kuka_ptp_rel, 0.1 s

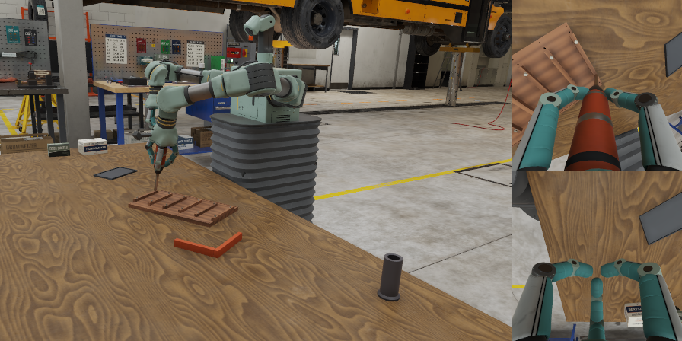R joints 100 59 -94 127 -119 111 -118, 388 -269 160, 0 0 -100, 87 -50 0, 14, tips 0 -15 133, 13 7 133, -13 7 132. L joints 105 39 -116 89 -81 69 -39, 553 171 126, 2 -35 -94, 50 -81 31, 25, tips 0 21 145, 19 -9 145, -17 -11 145. Torso joints 291. Base. Camera 1074 1505 502, -54 -80 -27, -83 55 4

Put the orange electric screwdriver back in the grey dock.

R: GRIP(13.7)
L: PTP_REL {A1 -0.04, A2 0.20, A3 0.33, A4 -0.29, A5 0.59, A6 0.40, A7 -0.72}
L: GRIP(9.9)
L: SET_thumb({thumb_x 1.0, thumb_y 0.1, thumb_z 0.0})
